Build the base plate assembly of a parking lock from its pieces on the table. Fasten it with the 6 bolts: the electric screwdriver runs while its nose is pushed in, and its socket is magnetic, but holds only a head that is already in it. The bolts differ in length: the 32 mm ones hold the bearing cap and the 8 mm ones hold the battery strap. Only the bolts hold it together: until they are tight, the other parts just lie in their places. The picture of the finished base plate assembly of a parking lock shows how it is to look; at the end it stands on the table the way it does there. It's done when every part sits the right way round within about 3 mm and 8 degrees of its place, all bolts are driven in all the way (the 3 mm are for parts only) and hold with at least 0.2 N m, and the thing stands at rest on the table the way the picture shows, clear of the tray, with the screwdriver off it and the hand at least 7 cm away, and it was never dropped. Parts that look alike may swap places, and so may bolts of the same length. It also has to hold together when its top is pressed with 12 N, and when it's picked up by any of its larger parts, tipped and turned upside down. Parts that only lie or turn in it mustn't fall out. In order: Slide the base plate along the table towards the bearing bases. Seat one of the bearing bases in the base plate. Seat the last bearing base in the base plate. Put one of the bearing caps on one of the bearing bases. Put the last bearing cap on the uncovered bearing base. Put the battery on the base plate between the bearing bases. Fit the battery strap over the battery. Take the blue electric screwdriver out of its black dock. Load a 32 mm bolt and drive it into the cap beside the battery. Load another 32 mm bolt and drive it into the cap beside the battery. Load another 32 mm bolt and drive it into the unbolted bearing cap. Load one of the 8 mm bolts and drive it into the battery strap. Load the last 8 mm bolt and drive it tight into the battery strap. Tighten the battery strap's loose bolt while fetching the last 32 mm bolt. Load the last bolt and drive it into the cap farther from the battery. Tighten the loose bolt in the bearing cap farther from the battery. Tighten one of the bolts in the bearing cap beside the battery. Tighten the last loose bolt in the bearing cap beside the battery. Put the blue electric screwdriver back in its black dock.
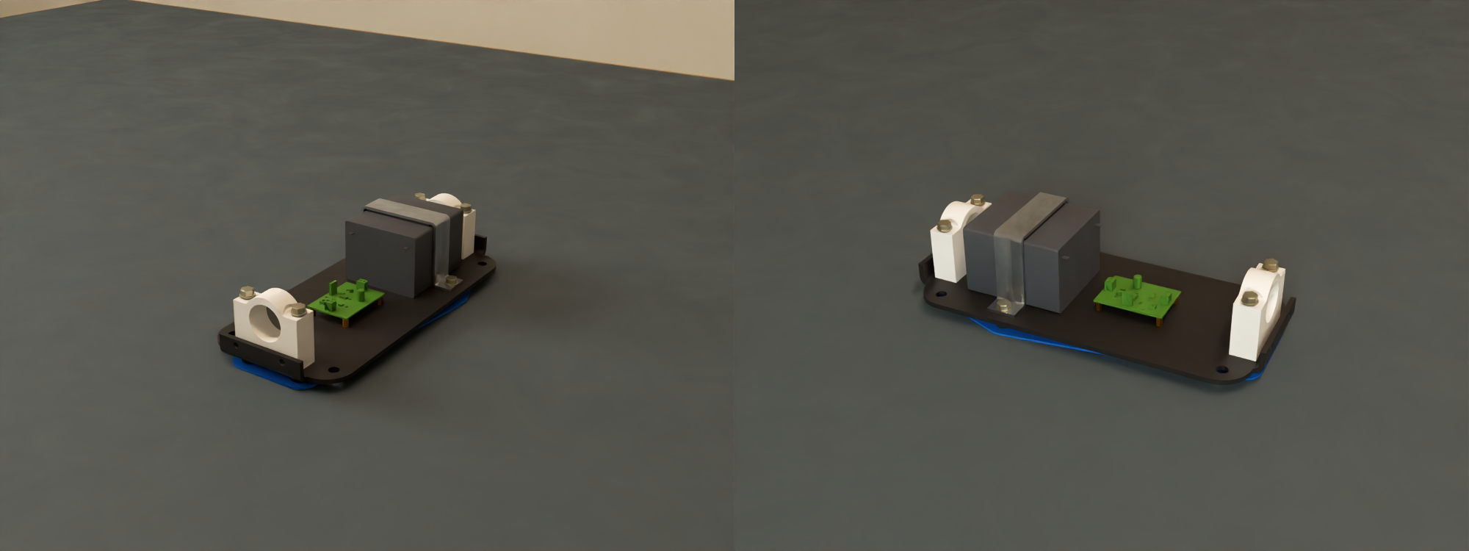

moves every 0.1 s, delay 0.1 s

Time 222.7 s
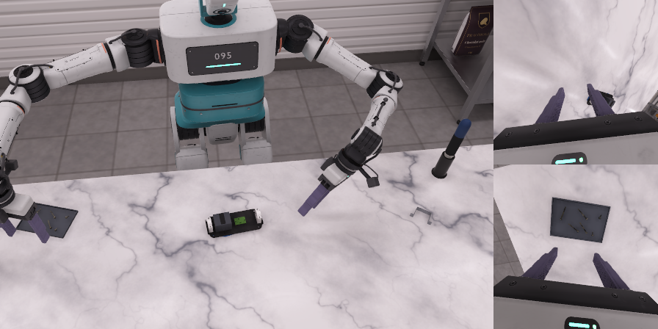C549 R351755406500600500598500479090e354682481 L550751426454587483438455435057e607703507

L551503505490521489500e510488514
L551503505491521489500
L552501504491521489500
L554501503491521489500
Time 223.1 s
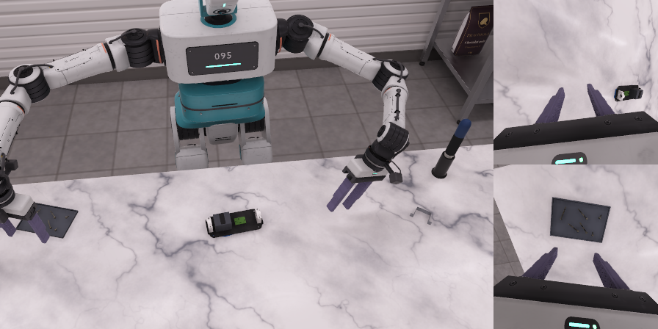C549 R351755406500600500598500479090e354682481 L573752428463591483415459466057e610699513

L554502503492521489500
L553503504493522489500
L553504504493522489500
L553503505493522489500
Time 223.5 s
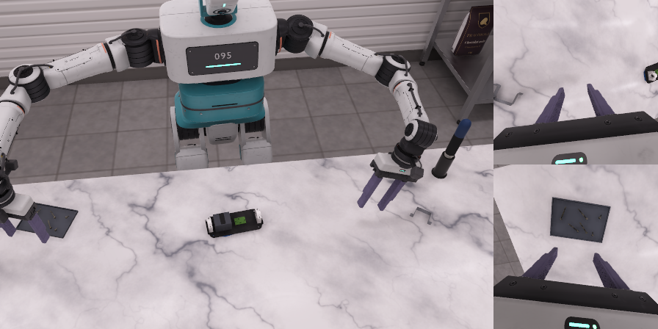C549 R351755406500600500598500479090e354682481 L594753430471594483405470496057e612697515

L553501505494522488500
L554501504495523488500
L553502503496522489500
L549503503496521489500
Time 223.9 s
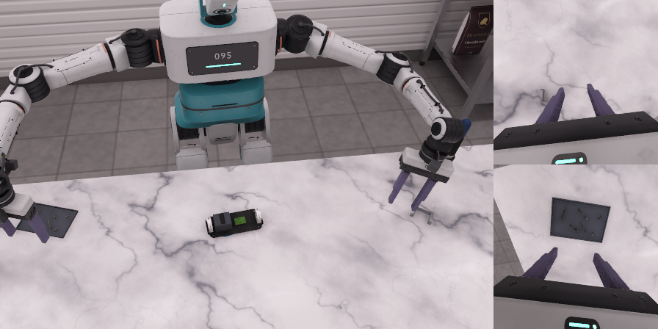C549 R351755406500600500598500479090e354682481 L617753432481597483406487531057e612695516

L542506504497518491500
L529511503498512493500e500497497
L516513501499507495500
L507509500499503497500
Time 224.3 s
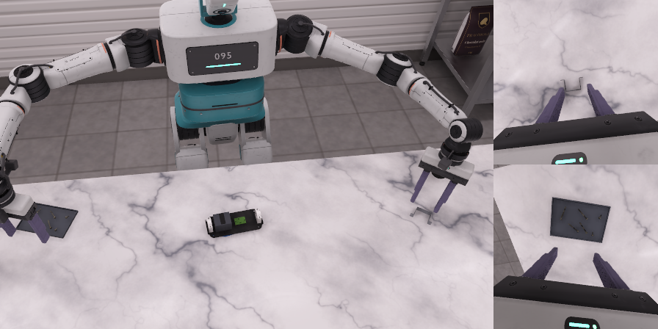C549 R351755406500600500598500479090e354682481 L633757433488598483415498552057e612694514

L502506499
L500503499500500500500
hold
hold
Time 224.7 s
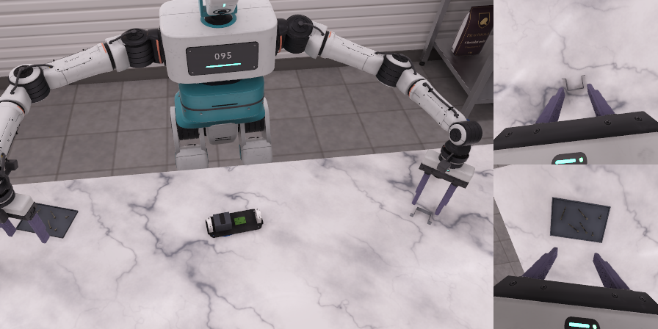C549 R351755406500600500598500479090e354682481 L634759433489598483416500554057e612695513

hold
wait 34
L500502500
L500505500500499500500
L501508500500498500500
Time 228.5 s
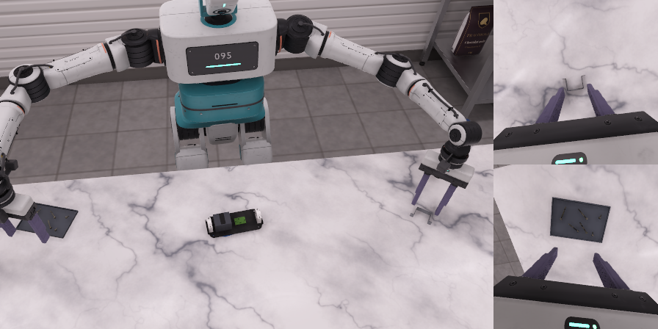C549 R351755406500600500598500479090e354682481 L634760433489598483415500553057e612695513

L501509500500498500500
L501510500500498500500
L500508500500498500500
L500504500
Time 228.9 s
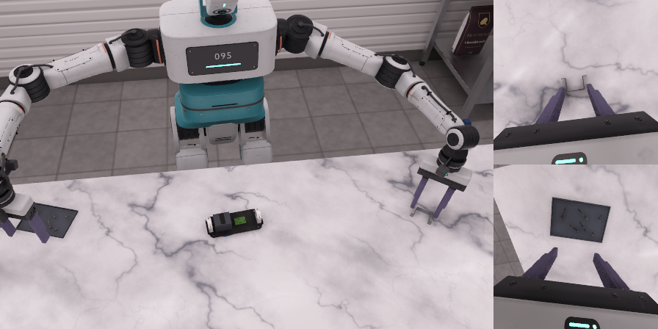C549 R351755406500600500598500479090e354682481 L634764433489598482414499550057e611696513

L500502500
hold
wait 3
L500500501500500500460
L500500501500500500460
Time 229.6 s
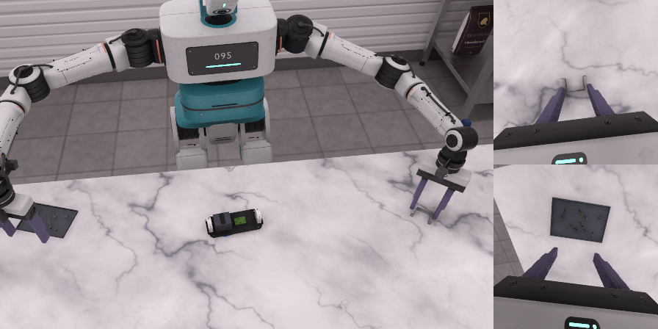C549 R351755406500600500598500479090e354682481 L634765433489598482414500550057e611697514

L501500500500500500460
hold
L500500500500500500460
L500500500500500500490
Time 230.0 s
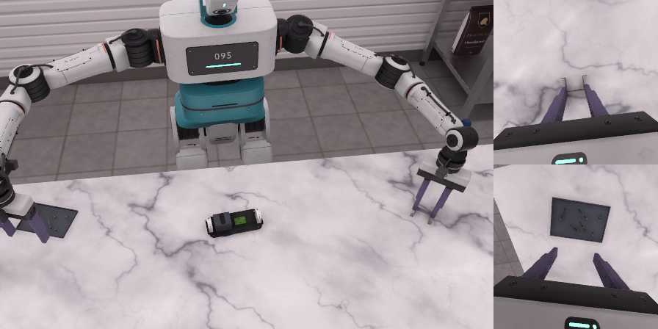C549 R351755406500600500598500479090e354682481 L635765433489598482414500550044e611697514

L500500500500500500490
L500500500500500500490
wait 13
L500497500
L499494500
L498486499500499500500
L497478499500498501500
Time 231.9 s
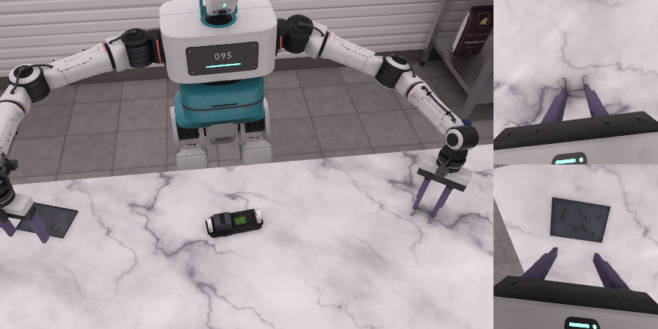C549 R351755406500600500598500479090e354682481 L634763433489598482413500550044e612696514

L489476499500495504500
L478480498501491507500
L465485497502487511500
L455490497503482514500
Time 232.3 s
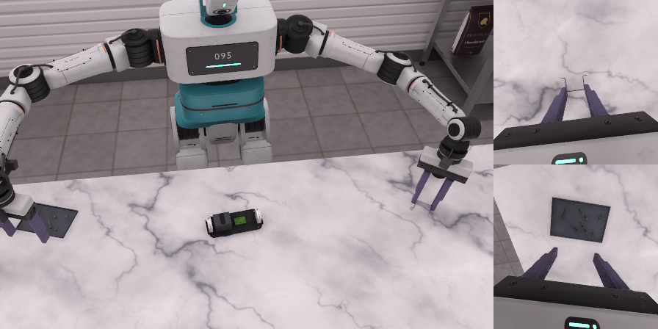C549 R351755406500600500598500479090e354682481 L629754433486597482410495543044e612694515

L449494497504480516500
L448496497505480518500e501503505
L447497495506480518500
L446497495507480518500
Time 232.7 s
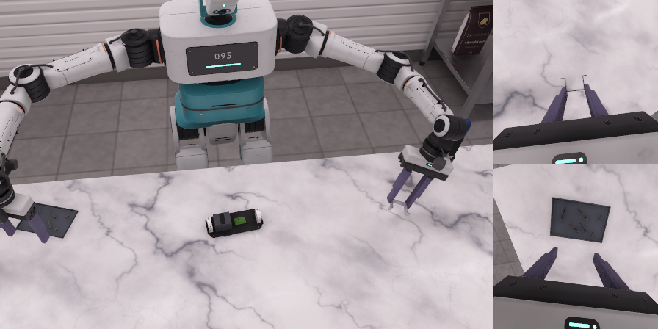C549 R351755406500600500598500479090e354683481 L605751431467592480406469510044e613696517

L446497495508480517500
L448496495509481517500
L447496495510482518500
L447496495511482518500
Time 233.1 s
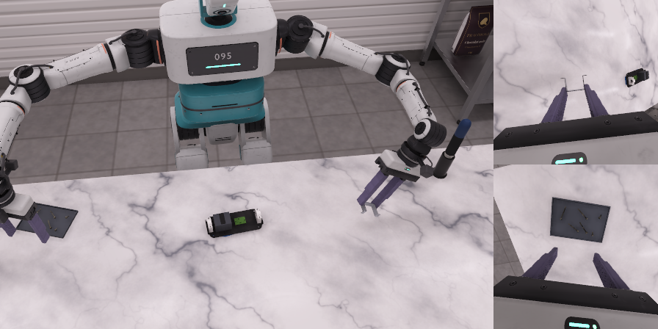C549 R351755406500600500598500479090e354683481 L582749429451584479418447478044e612699517

L447496496511482518500e498506498
L448496496512483518500
L449496495513484517500
L450496494514485517500
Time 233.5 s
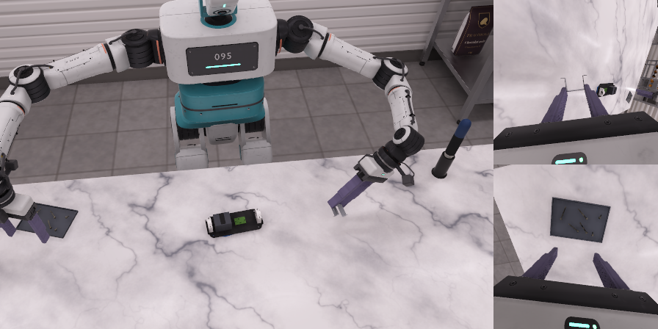C549 R351755406500600500598500479090e354683481 L561748427437574478441436452044e611702516

L449496495515486517500
L448496496515486518500
L448495496516486517500
L448495497517488517500e491511490
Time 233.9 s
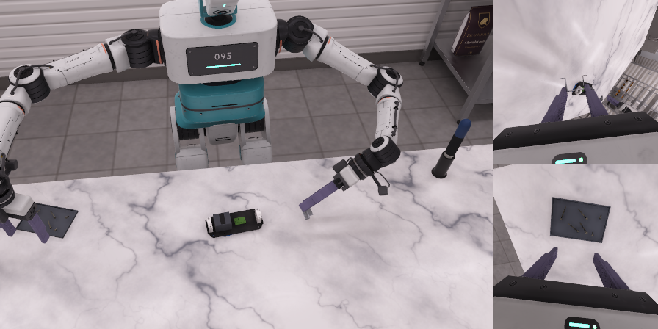C549 R351755406500600500598500479090e354683481 L535746425422559478475439424044e606709511

L448495496517489517500
L449495496517489518500
L449496497518490518500
L448495497518492517500
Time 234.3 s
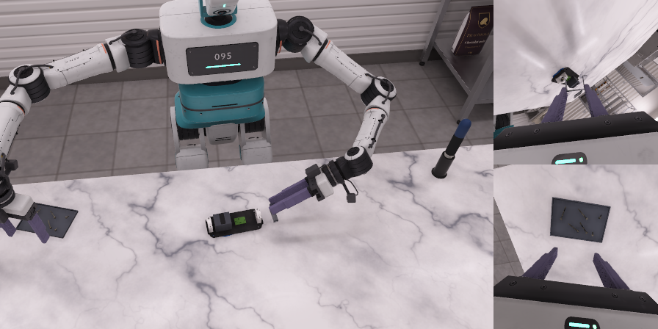C549 R351755406500600500598500479090e354683481 L515744423414545478500456410044e602714507

L449495496518493516500
L451497496519493516500
L459500496516495514500e480515489
L469505498512497510500
